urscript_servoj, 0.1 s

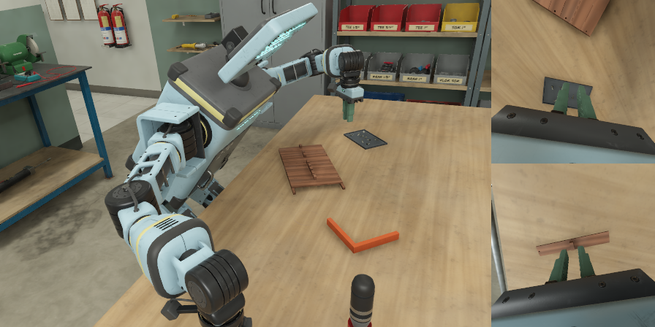R joints 126 75 -82 55 -94 96 134, 479 -703 49, 0 0 -100, -43 90 0, 20. L joints 130 70 -77 123 100 -103 -80, 430 330 107, 0 0 -100, -71 70 0, 17. Torso joints 248. Base. Camera 734 -1055 674, -42 78 -47, 90 44 -7
servoj([2.2027, 1.3141, -1.4371, 0.9570, -1.6465, 1.6726, 2.3376]) # right
rq_move(209) # right
servoj([2.2703, 1.2206, -1.3419, 2.1444, 1.7471, -1.8005, -1.4036]) # left
rq_move(216) # left
set_torso([0.248])
set_base([0.000, 0.000, 0.0000])

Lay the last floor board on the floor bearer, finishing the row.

servoj([2.1965, 1.3146, -1.4377, 0.9579, -1.6440, 1.6663, 2.3382]) # right
